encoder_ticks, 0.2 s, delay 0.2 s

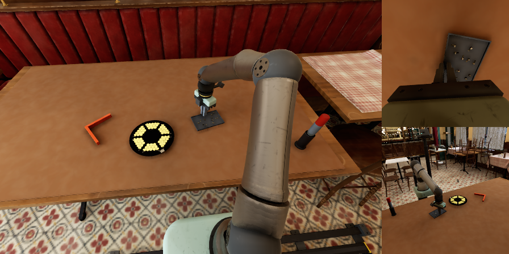R joints 22 47 33 89 -30 53 -98, 619 1 19, 0 0 -100, -87 -48 0, 6. Torso joints 405. Base. Camera 9 141 652, 63 -7 -77, -12 -99 0
2293,2581,2420,3060,1712,2653,932,6,405,0,0,2048

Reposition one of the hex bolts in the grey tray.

2293,2582,2419,3060,1711,2651,933,10,405,0,0,2048
